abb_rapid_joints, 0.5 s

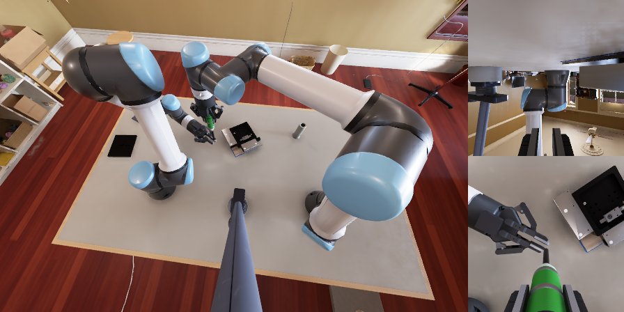R joints 54 18 77 96 91 54, 320 166 292, 2 0 -100, 0 -100 0, 31. L joints -16 22 129 71 47 7, 332 188 86, -49 -86 -14, 87 -50 0, 12. Camera -100 7 842, 42 5 -91, 12 -99 0
T_ROB_R: MoveAbsJ [54.4,18.4,76.8,96.0,91.0,54.5], vmax, fine, tool0;
T_ROB_R: g_MoveTo 31.0;
T_ROB_L: MoveAbsJ [-16.3,21.7,128.9,71.3,46.7,7.5], vmax, fine, tool0;
T_ROB_L: g_MoveTo 12.0;

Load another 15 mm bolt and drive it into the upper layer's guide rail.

T_ROB_R: MoveAbsJ [53.4,17.3,77.1,95.1,91.0,53.5], vmax, fine, tool0;
T_ROB_R: g_MoveTo 0.3;
T_ROB_L: MoveAbsJ [-17.8,21.9,127.8,70.4,48.2,5.8], vmax, fine, tool0;
